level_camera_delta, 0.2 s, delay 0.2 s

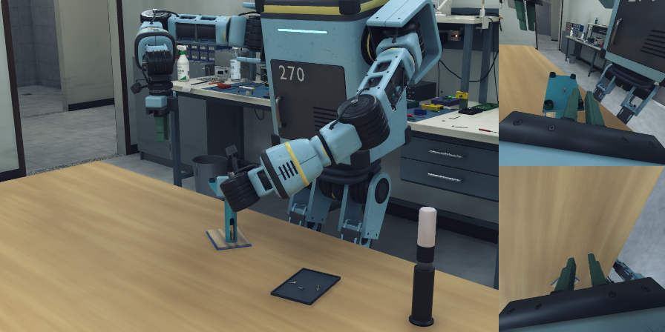R -249 419 1837, 0 100 0, 27 0 96, 24. L -26 481 1588, 0 19 98, 100 1 -1, 13. Base. Camera 650, 0 27 96, 100 1 0

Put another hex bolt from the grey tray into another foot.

R500500500 L502473457497500499503 B500500500
